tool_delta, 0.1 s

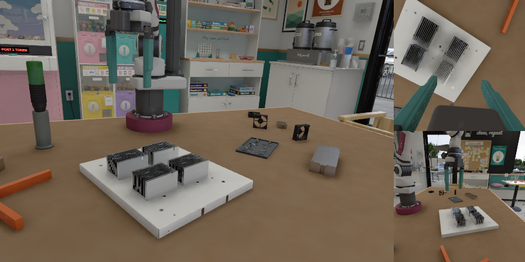R -141 79 592, -1 100 1, -94 -1 34, 74. Camera 298, 2 30 95, 100 -5 0

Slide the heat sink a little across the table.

R509457528501501519500
